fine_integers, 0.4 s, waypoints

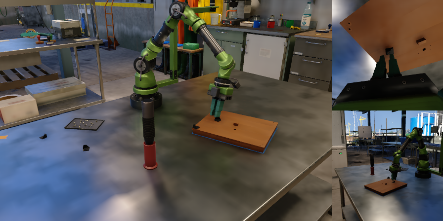R 403 81 58, 1 -24 -97, 100 4 0, 14. Camera 1079 -730 534, -71 57 -40, 63 78 -2
40312,8144,5827,20472,21343,-2549,1367

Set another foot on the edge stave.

40302,8115,4660,20393,21415,-2522,1367
